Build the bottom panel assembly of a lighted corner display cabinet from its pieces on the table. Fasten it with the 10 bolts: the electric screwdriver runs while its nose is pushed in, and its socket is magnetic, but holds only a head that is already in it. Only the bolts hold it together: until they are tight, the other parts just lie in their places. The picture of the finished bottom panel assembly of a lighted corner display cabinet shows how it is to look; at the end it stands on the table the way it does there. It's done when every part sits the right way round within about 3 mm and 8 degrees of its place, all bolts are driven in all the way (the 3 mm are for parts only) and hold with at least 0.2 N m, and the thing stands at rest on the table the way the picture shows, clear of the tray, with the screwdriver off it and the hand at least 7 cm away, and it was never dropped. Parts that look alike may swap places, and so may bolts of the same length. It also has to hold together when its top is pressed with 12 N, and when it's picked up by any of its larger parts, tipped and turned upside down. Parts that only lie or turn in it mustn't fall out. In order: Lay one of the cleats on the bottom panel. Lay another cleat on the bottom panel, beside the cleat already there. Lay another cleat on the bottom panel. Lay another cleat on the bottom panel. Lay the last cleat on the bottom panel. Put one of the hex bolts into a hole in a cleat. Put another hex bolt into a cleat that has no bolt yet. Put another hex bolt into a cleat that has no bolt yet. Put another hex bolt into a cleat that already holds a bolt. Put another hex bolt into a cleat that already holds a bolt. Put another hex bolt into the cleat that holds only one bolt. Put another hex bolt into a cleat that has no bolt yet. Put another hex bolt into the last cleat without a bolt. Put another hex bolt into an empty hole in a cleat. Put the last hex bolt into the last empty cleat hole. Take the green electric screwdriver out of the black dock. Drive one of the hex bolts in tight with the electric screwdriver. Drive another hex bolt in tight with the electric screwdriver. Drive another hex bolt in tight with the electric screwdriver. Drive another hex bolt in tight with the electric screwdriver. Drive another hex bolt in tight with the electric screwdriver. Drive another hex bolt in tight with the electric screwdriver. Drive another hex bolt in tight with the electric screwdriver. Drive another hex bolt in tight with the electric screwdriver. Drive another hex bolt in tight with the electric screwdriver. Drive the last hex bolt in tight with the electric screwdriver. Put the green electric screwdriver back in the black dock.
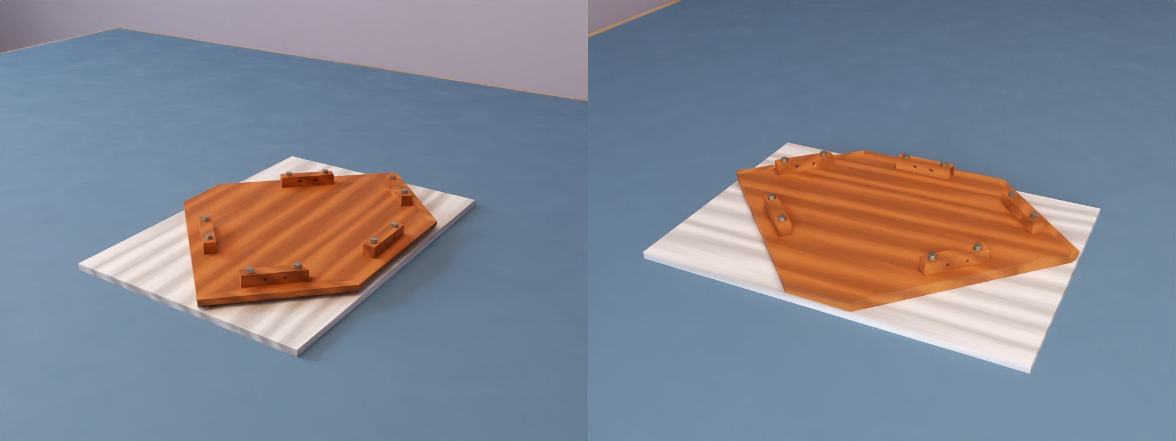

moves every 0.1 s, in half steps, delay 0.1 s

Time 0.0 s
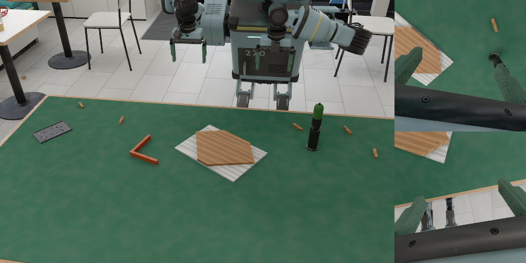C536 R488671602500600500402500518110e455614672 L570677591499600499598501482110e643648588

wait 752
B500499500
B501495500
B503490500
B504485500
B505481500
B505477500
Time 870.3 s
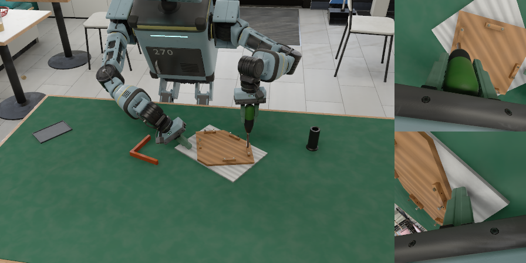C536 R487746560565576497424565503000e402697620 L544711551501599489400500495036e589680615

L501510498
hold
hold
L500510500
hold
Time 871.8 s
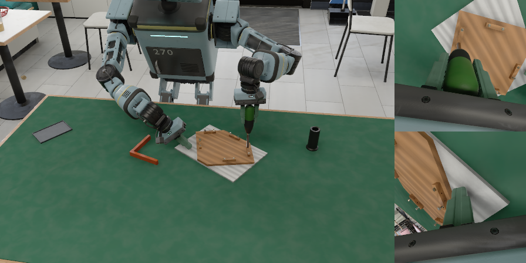C536 R487746560565576497424565503000e402697620 L544712551501599489400500495036e589680615

L501510498
hold
L501510498
hold
hold
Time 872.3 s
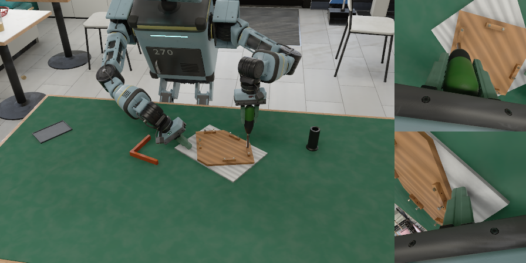C536 R487746560565576497424565503000e402697620 L544712551500599489400500495036e589681615

hold
hold
L500510500
hold
L501510498
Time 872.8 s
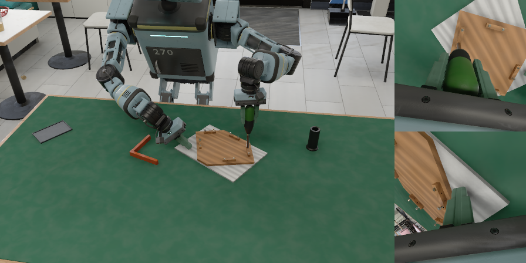C536 R487746560565576497424565503000e402697620 L544712551501599489400500494036e589681615

hold
hold
hold
hold
hold
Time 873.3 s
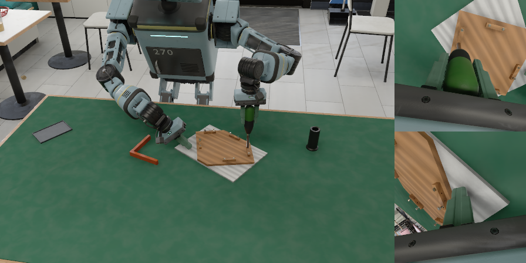C536 R487746560565576497424565503000e402697620 L544712551500599489400500495036e589681615

hold
hold
hold
hold
L500506500500498500500
L500502500500496500500
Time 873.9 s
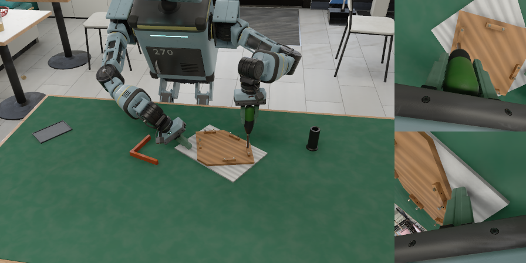C536 R487746560565576497424565503000e402697620 L544712551501599489400500495036e589681615

L500498500502496501500
L501496498502496501500
L500496500
L500492500500498500500
L500486500
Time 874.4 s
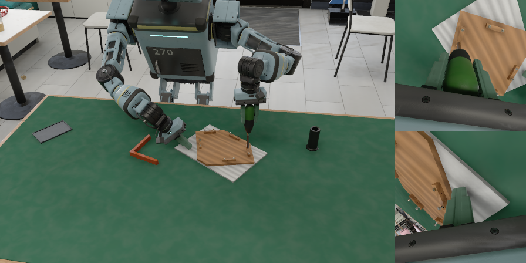C536 R487746560565576497424565503000e402697620 L544711551501599489400500492036e588680615

L500484500
L498488499
L498488499e502486499
L501488498
L502490499e504484501
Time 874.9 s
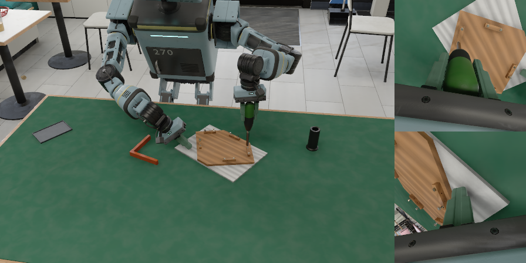C536 R487746560565576497424565503000e402697620 L544708551501599489400500491036e588678614

L500494500
hold
hold
hold
hold
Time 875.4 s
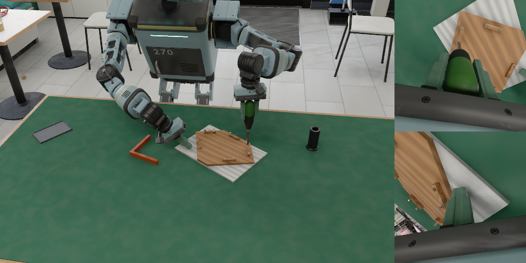C536 R487746560565576497424565503000e402697620 L544707551501599489400500491036e589676615

hold
hold
hold
hold
hold
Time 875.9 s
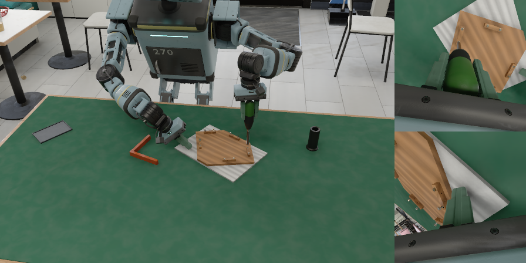C536 R487746560565576497424565503000e402697620 L544707551501599489400500491036e589676615

hold
hold
hold
hold
hold
hold
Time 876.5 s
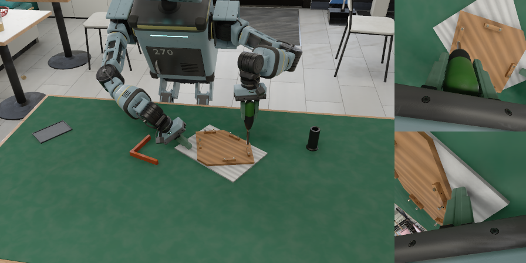C536 R487746560565576497424565503000e402697620 L544707551501599489400500491036e589676615

hold
hold
hold
hold
hold
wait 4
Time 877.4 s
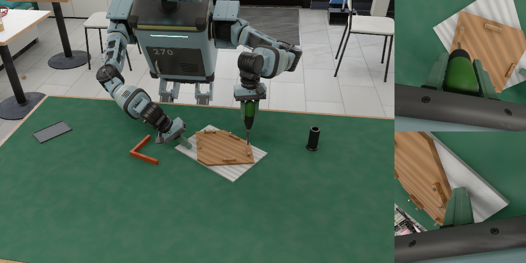C536 R487746560565576497424565503000e402697620 L544707551501599489400500491036e589676615

hold
hold
hold
L499498502500502500500
L494496513500508500500
L488494526502514501500
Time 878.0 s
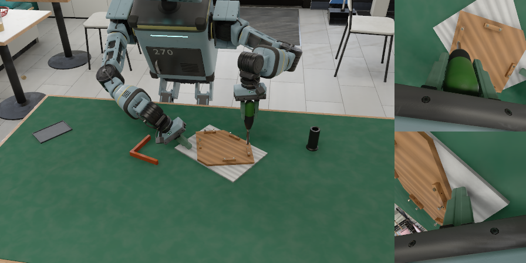C536 R487746560565576497424565503000e402697620 L544707552501599489400500492036e589676615

L485494537502522501500
L480494546500528500500
L477496549500530500500
L477500547500528500500
L480504538500524500500
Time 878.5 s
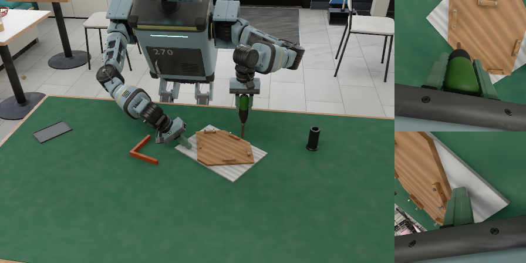C536 R487746560565576497424565503000e402697620 L539706562499599490401500514036e592676618

L486506527502518501500
L492506514502510501500
L497506503
hold
hold
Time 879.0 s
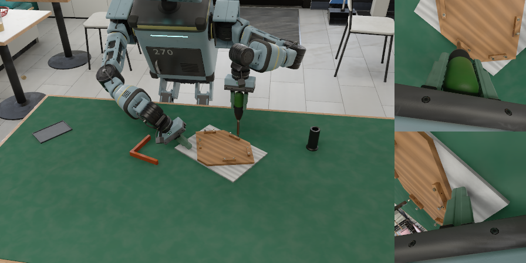C536 R487746560565576497424565503000e402697620 L535708569497599490404500527036e594677620

hold
hold
hold
hold
hold
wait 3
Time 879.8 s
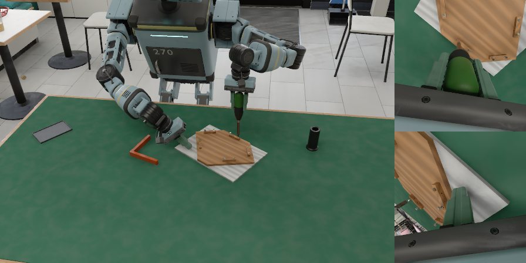C536 R487746560565576497424565503000e402697620 L535708569497599490404500527036e594677620

hold
hold
hold
hold
hold
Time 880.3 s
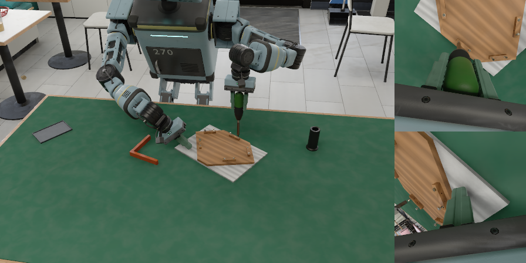C536 R487746560565576497424565503000e402697620 L535708569497599490404500527036e594677620

hold
hold
hold
hold
hold
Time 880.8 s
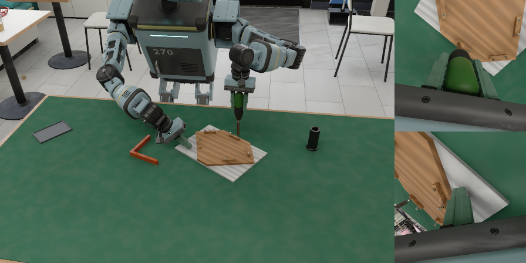C536 R487746560565576497424565503000e402697620 L535708569497599490404500527036e594677620

hold
hold
hold
hold
hold
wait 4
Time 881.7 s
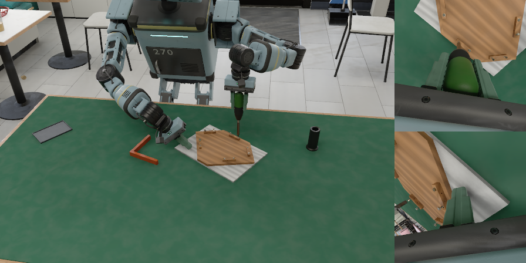C536 R487746560565576497424565503000e402697620 L535708569497599490404500527036e594677620

hold
hold
hold
hold
hold
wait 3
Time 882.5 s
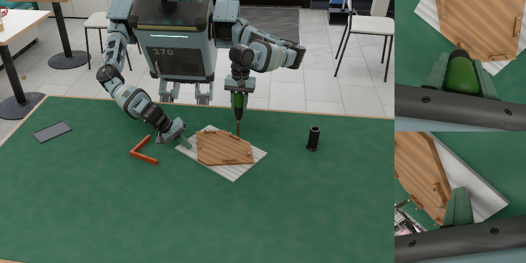C536 R487746560565576497424565503000e402697620 L535708569497599490404500527036e594677620

hold
hold
hold
hold
hold
hold
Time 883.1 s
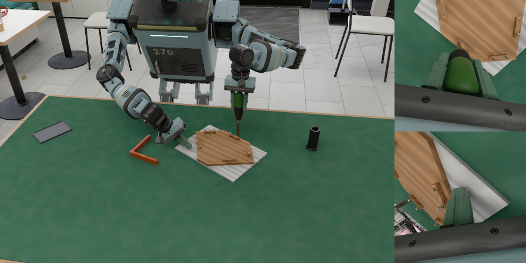C536 R487746560565576497424565503000e402697620 L535708569497599490404500527036e594677620

hold
hold
hold
hold
hold
hold
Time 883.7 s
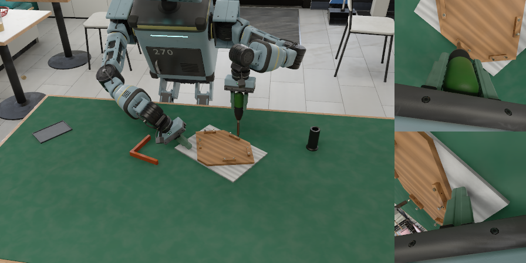C536 R487746560565576497424565503000e402697620 L535708569497599490404500527036e594677620

L500500500
L501502498
L501504496
hold
L501502498
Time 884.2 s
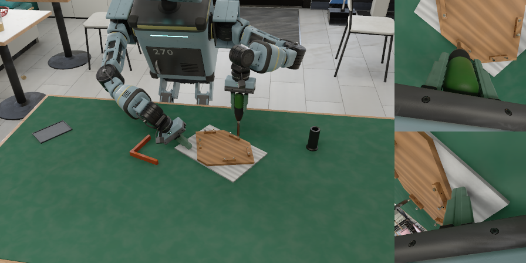C536 R487746560565576497424565503000e402697620 L536709568497599490404500527036e594677620

L500502500
L502502501
hold
L500500500
hold
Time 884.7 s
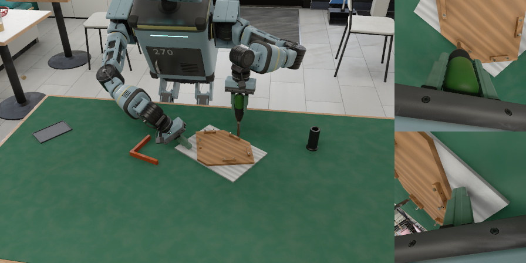C536 R487746560565576497424565503000e402697620 L536709568497599490404500527036e594677621

hold
hold
hold
hold
hold
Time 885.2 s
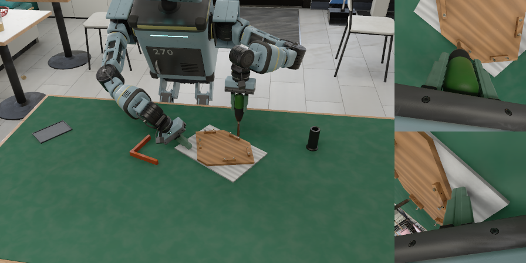C536 R487746560565576497424565503000e402697620 L536709568498599490404500527036e594677620

hold
hold
hold
hold
hold
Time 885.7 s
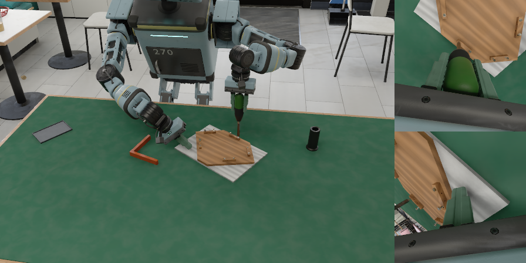C536 R487746560565576497424565503000e402697620 L536709568498599490404500527036e594677620

hold
hold
hold
hold
hold
hold
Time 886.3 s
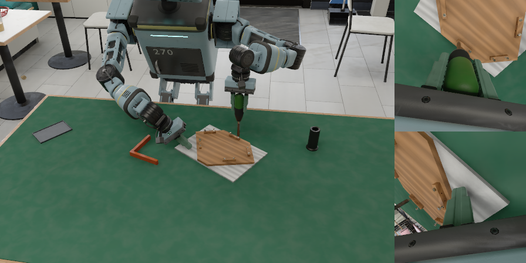C536 R487746560565576497424565503000e402697620 L536709568498599490404500527036e594677620

hold
hold
hold
hold
hold
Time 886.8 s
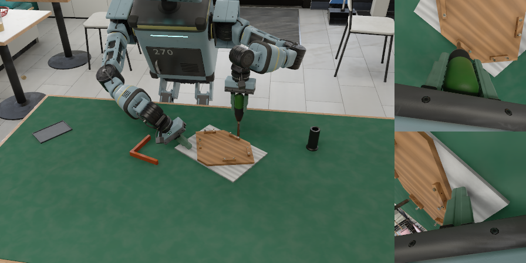C536 R487746560565576497424565503000e402697620 L536709568498599490404500527036e594677620

hold
hold
hold
hold
hold
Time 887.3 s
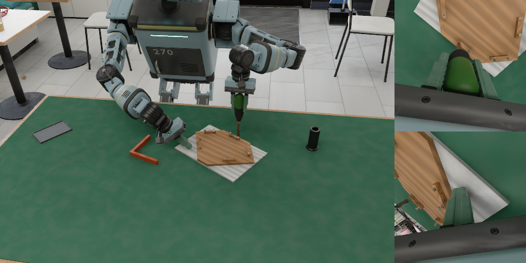C536 R487746560565576497424565503000e402697620 L536709568498599490404500527036e594677620

hold
hold
hold
hold
hold
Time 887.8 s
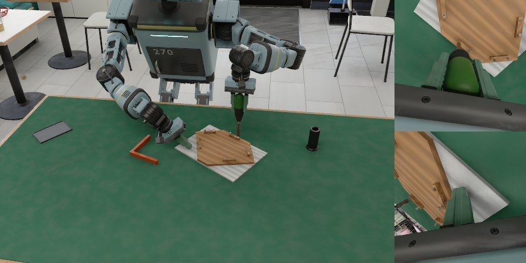C536 R487746560565576497424565503000e402697620 L536709568498599490404500527036e594677620

hold
hold
hold
hold
hold
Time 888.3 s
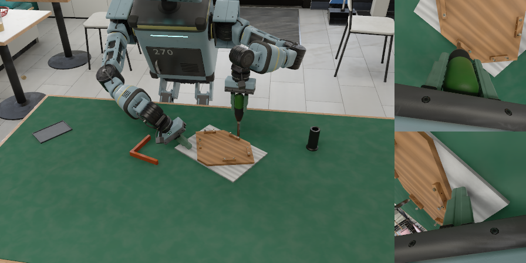C536 R487746560565576497424565503000e402697620 L536709568498599490404500527036e594677620

hold
hold
hold
hold
hold
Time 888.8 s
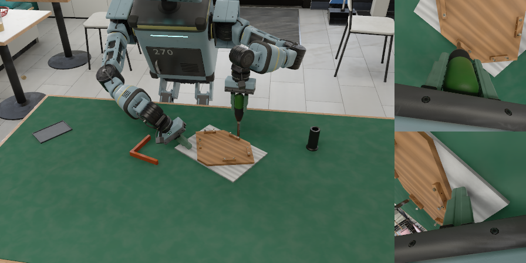C536 R487746560565576497424565503000e402697620 L536709568497599490404500527036e594677620

hold
hold
L499500498
L499500496
L499500496
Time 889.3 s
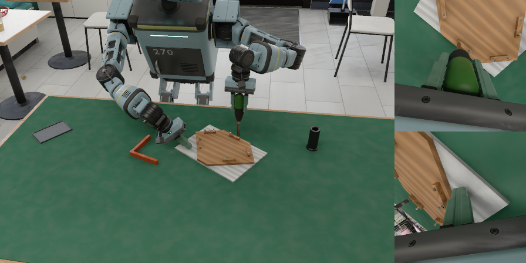C536 R487746560565576497424565503000e402697620 L536709568498600490404500527036e594677620

L499500496
hold
L499500498
hold
hold
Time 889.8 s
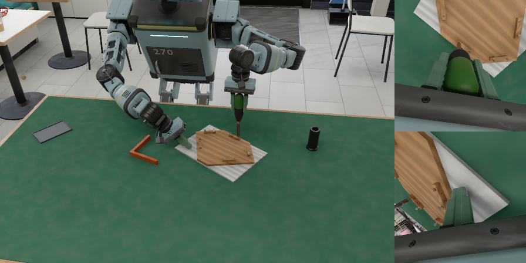C536 R487746560565576497424565503000e402697620 L535709568498600490404500527036e594677620

L502500501
hold
hold
L499500498
hold
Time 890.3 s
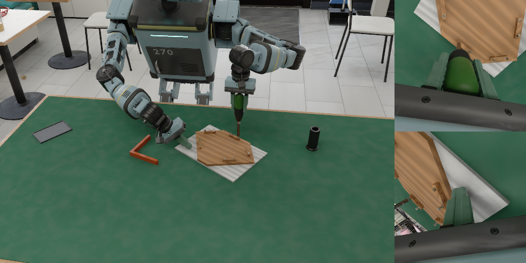C536 R487746560565576497424565503000e402697620 L536709568497599490404500527036e594677620

hold
hold
hold
hold
hold
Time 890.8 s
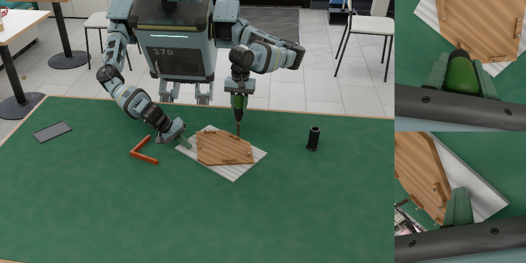C536 R487746560565576497424565503000e402697620 L535709568497600490404500527036e594677620

hold
Le490530497
hold
hold
hold
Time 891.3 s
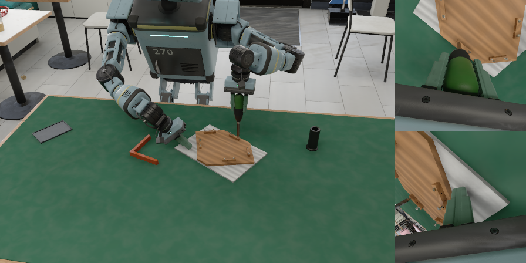C536 R487746560565576497424565503000e402697620 L535709568497600490404500527036e592681620

hold
hold
hold
hold
hold
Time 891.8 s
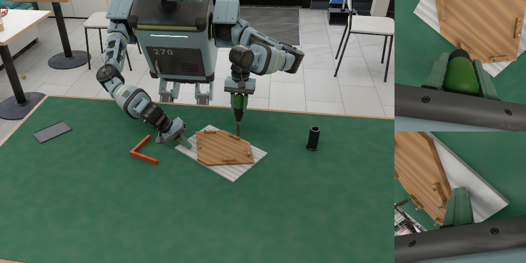C536 R487746560565576497424565503000e402697620 L535709568497600490404500527036e592681619

hold
hold
hold
hold
hold
